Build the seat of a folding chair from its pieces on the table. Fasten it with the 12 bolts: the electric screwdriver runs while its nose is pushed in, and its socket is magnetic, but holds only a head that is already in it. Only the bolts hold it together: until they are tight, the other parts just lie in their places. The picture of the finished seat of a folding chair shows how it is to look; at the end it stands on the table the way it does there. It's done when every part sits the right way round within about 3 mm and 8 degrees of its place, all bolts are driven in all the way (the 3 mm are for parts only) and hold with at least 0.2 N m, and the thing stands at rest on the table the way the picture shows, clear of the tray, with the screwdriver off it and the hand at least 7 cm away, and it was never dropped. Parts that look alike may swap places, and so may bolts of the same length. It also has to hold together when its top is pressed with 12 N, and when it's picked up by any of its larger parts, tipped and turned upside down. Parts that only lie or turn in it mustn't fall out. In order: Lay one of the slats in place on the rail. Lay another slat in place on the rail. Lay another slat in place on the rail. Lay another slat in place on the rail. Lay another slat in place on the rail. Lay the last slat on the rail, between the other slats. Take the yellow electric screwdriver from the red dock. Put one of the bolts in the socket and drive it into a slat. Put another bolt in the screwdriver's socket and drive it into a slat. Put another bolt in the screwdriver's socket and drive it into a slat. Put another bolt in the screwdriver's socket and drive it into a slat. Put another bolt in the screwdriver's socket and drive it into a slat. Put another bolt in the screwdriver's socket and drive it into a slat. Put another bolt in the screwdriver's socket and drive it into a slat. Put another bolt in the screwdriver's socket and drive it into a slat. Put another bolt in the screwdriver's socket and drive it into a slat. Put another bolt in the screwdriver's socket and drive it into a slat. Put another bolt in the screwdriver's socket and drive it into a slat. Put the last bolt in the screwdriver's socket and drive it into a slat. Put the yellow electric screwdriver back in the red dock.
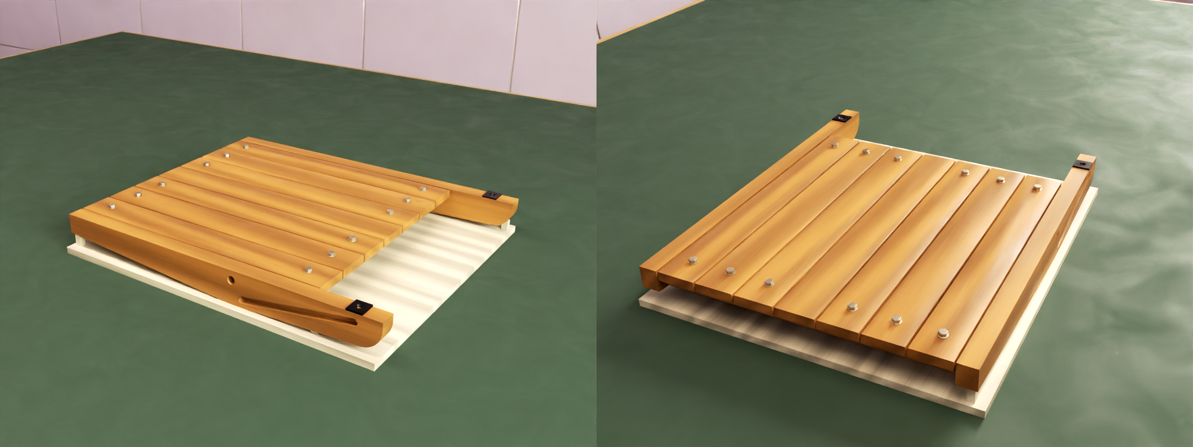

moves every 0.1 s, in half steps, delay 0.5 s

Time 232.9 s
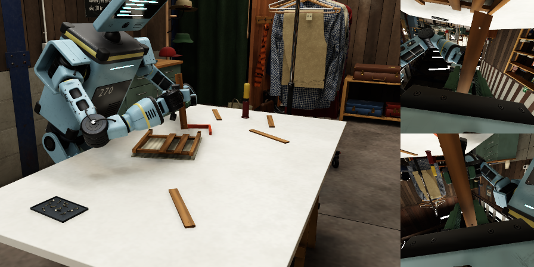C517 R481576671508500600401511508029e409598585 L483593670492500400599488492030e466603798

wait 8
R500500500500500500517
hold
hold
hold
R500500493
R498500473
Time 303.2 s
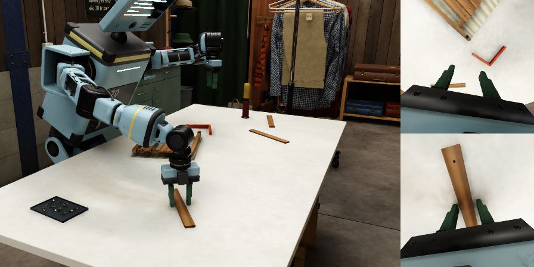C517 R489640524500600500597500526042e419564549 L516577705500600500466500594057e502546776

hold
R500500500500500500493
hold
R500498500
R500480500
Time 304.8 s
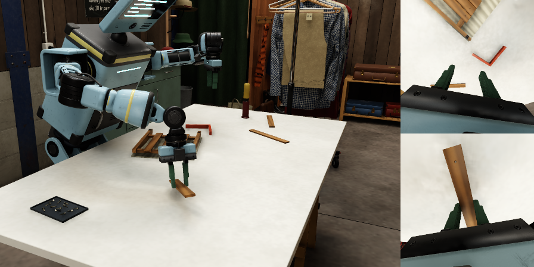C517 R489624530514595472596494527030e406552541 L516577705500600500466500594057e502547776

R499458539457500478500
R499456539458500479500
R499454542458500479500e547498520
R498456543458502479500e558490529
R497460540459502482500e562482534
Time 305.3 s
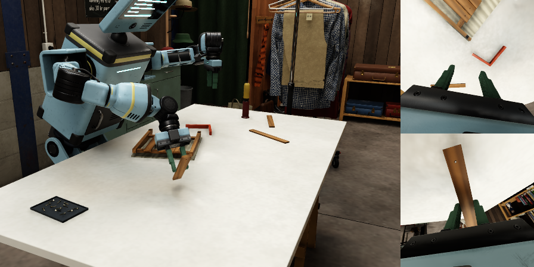C517 R489613542532569435594486532030e407550542 L516577704500600500466500594057e502547776

R501462536465500484500e561476538
R500478527476500489500 Le499500502
R500484517486500492500
R501494508494500495500
hold
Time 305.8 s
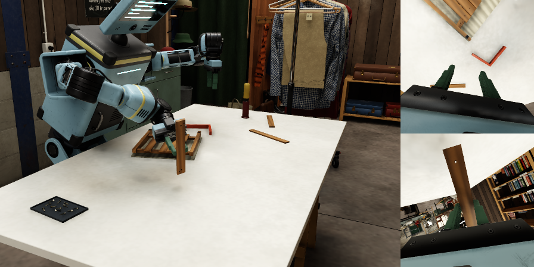C517 R488600553543532415590481538030e420548548 L517577704500600500466500594057e502547776

hold
hold
hold
hold
hold
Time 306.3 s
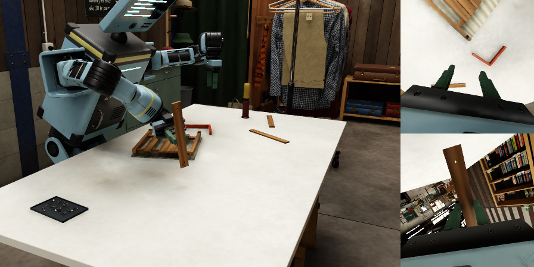C517 R488597558544517412589480541030e427546553 L516578704500600500466500594057e502547776

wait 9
R500500507508504493500e510492507
R501504518516506485500e514486511 Le500500500
R502504534529508474500e518482516
R505504544540512463500e520474520 Le499492502
R503512550546518462500e524478525
R505506554546520462500e524472528 Le499494502
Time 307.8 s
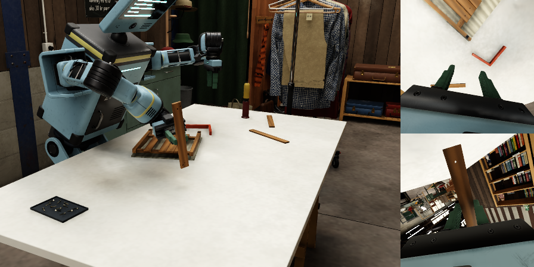C517 R488598558544520412589475539030e427545553 L516578704499600500466499594057e502548776

R502514554546522462500e524476528
R499516554545524463500e519488522
R504506555544528461500e516490519 Le500500500
R501518556543528465500e518504516
R502512554542530467500e515502516 Le501504498
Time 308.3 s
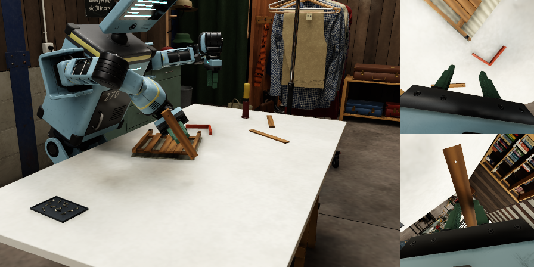C517 R489599570541536416579440513030e433538559 L517577704500600500466500594057e502546776

R502510554542534467500e514498515
R501516553541536468500e515502516
R505508554541538468500
R503510552542540471500e512502514
R503510552540540473500e514500515 Le501506498
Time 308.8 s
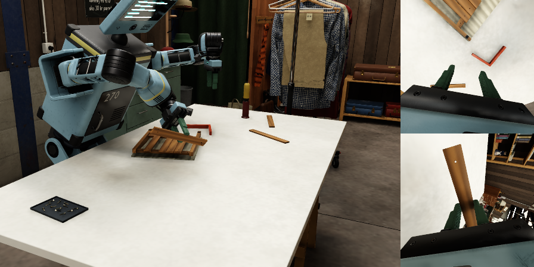C517 R489603586536558427548421461030e438537564 L516578704500600500466500594057e502546776

R504506555538542473500
R501510556538546476500
R502508554537548477500
R502512554534548481500
R503510557533548482500
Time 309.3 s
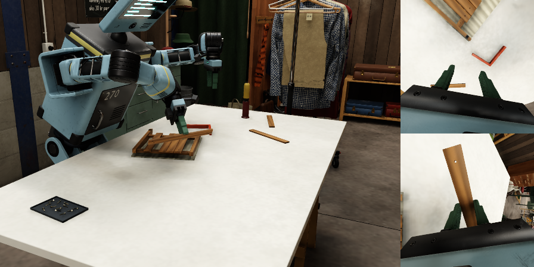C517 R490606601529574440505436423030e442538568 L516578705500600500466500594057e502546776

R503508557535550483500e512524514
R503508557534552485500
R505508556532554487500
R505508556530554490500
R504508555530556493500
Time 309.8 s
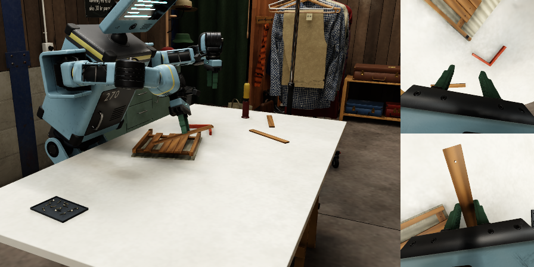C517 R490608614522586454462464415030e445547572 L516577704500600500466500594057e502547776

R501506558529556494500
R501504558528556496500
R501504558526558499500
R502506554526558502500
R502508554525558504500
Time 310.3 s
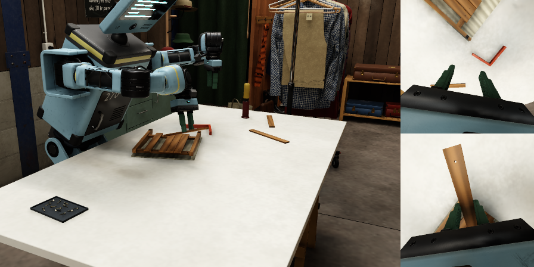C517 R491611631512596474417495444030e449554577 L516577705500600500466500594057e502547776

R503510550521556506500
R501518538516542505500
R502526521510524503500
R500526510
R498520503
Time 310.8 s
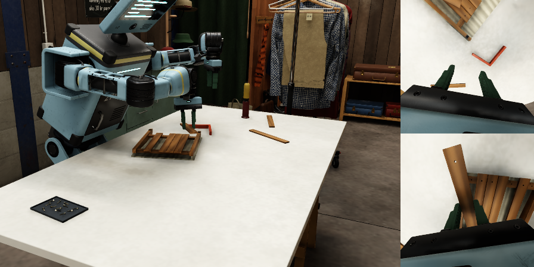C517 R492612647502600494400502495030e451563583 L516577704500600500466500594057e502547776

R497510500500500500500
R498504499
Re501492498
hold
hold
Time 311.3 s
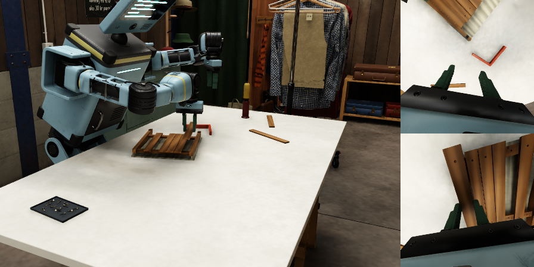C517 R491618651500600500401500511030e452568586 L516577704500600500466500594057e502547776

hold
hold
hold
hold
hold
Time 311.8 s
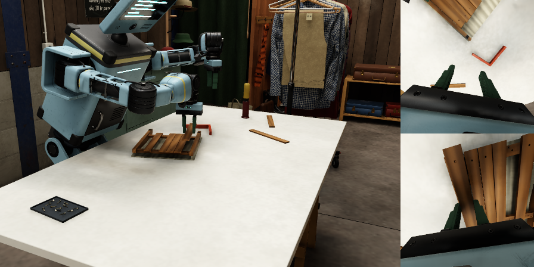C517 R491618651500600500401500511030e452567585 L516577704500600500466500594057e502547776

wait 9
R500504500
R503524500
R504542501
R502548501
R497542500
R498530499
R498520499
R500512500
R500506500
hold
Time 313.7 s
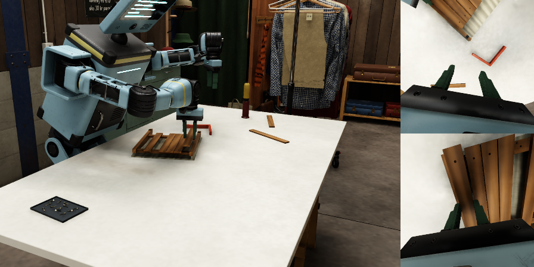C517 R492627651499600500401499511030e451572586 L517578704500600500466500594057e502547776

hold
hold
hold
hold
R501502498500500500515
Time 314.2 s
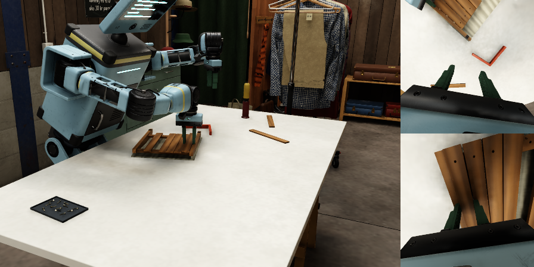C517 R491631651500600500401500511030e450574586 L516577704500600500466500594057e502547776

R501502498500500500506
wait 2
R497500500
R499488502
R499472502500500500505
R500450503
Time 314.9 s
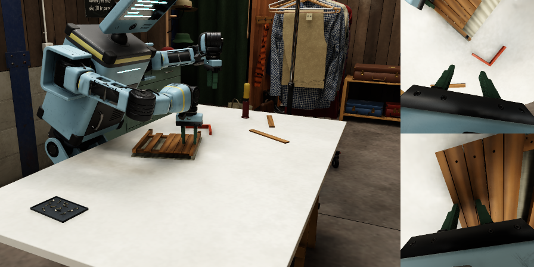C517 R492631651500600500401500511036e450574586 L517578705500600500466500594057e502547776

R499436502500500500507
R500430500
R498438499500500503503
R500456500
R502474501500500500500
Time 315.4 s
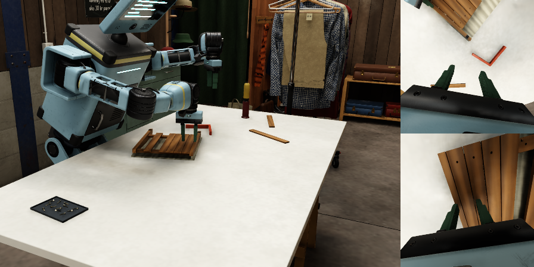C517 R491623651500600500401500511047e451571586 L516577704500600500466500594057e502547776

hold
R500498500
hold
hold
hold
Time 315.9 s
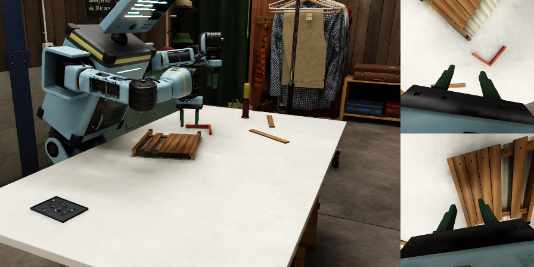C517 R492610652500600500401500511050e452564585 L516577705500600500466500594057e502547776

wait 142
R498498496 L504502501500502500500
R490492480500498500500 L516512505500510500500
R480484460500494500500 L534522508500520500500
R469476437500490500500 L558532509500532500500
R463468423500486500500 L576542509500542500500
R463466415500484500500 L585546513500546500500
R465464417499486502500 L588546516500546500500
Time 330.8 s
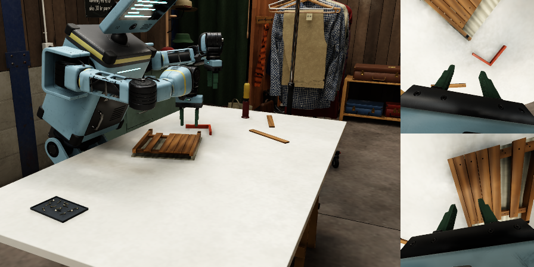C517 R491610650500600500401500510050e452564584 L518579705500600500469500595057e502547776

R463466415499486502500e445470434 L590546513500546497500
R461466416499486502500e436452432 L590546513500546497500
R461462416500486500500 L587550510501546498500
R461462416502486501500 L584552511501548498500
R462466414500486503500 L583550512500548500500
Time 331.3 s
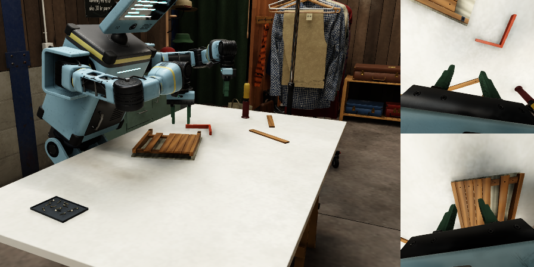C517 R481602630500600500400500498050e440560566 L538589708499600500506500600057e503553774

R463464415499486502500 L583542512498546499500
R461464416500486500500 L583544512500546497500
R459464415500486500500e420482463 L582546517500544497500
R459466412499486502500 L574540515500540497500
R461468416499486502500 L563530512500534497500
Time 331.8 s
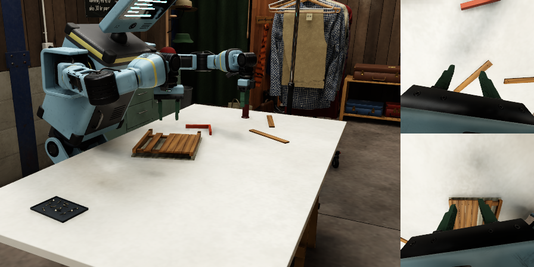C517 R471592606500600500401500485050e422552549 L561603712499600501548500588057e507556765

R466470425500488500500e433484483 L545518506501524498500
R474474438498490499500e444476488 L527510500501514498500
R484484458498492499500 L512504497
R492492477
hold
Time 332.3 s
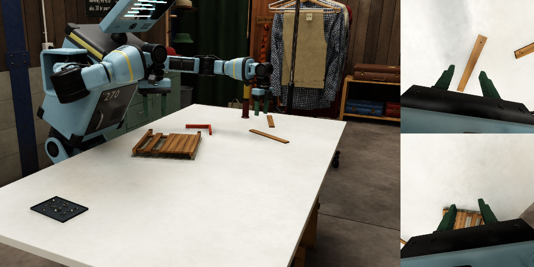C517 R460582583499600500404500472050e400549540 L581614716499600500577501563057e512559748

R500498497499500502500
hold
hold
hold
hold
